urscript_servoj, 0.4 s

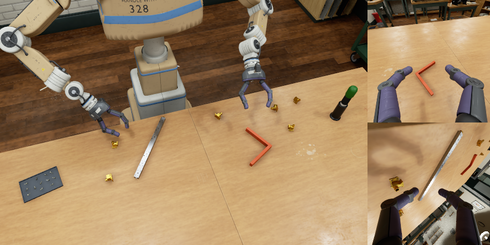R joints 35 64 -76 107 -12 -8 25, 393 -235 85, 49 57 -66, -1 76 65, 41, tips 0 -30 146, 0 28 147. L joints 6 47 -26 116 -7 -41 142, 499 297 187, 87 -16 -47, -18 -98 0, 70, tips 0 44 146, 0 -43 147. Torso joints 553. Base. Camera 1156 -205 1131, -56 17 -81, 29 96 1
servoj([0.6169, 1.1173, -1.3251, 1.8734, -0.2142, -0.1401, 0.4411]) # right
rq_move(171) # right
set_thumb([0.000, -0.030, 0.146]) # right
set_index([0.000, 0.028, 0.147]) # right
servoj([0.1008, 0.8130, -0.4530, 2.0267, -0.1177, -0.7151, 2.4725]) # left
rq_move(114) # left
set_thumb([0.000, 0.044, 0.146]) # left
set_index([0.000, -0.043, 0.147]) # left
set_torso([0.553])
set_base([0.000, 0.000, 0.0000])

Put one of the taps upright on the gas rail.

servoj([0.7041, 1.1227, -1.4160, 1.9823, -0.2299, -0.3830, -0.0503]) # right
servoj([0.0991, 0.8115, -0.4543, 2.0237, -0.1135, -0.7121, 2.4684]) # left
rq_move(113) # left
set_torso([0.554])
set_base([0.000, 0.000, -0.0002])
